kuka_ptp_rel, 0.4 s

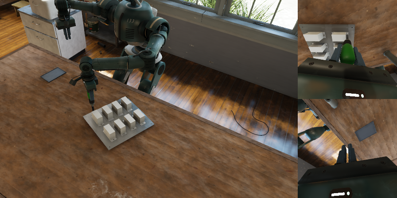R joints 93 61 -70 120 -77 108 -13, 370 -251 283, 0 0 -100, 96 -27 0, 7. L joints 93 31 -93 73 -87 89 18, 560 182 176, 0 0 -100, -41 -91 0, 35. Torso joints 359. Base. Camera 1138 1023 1091, -58 -44 -68, -65 76 5

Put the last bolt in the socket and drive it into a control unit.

R: GRIP(8.7)
L: GRIP(0.3)
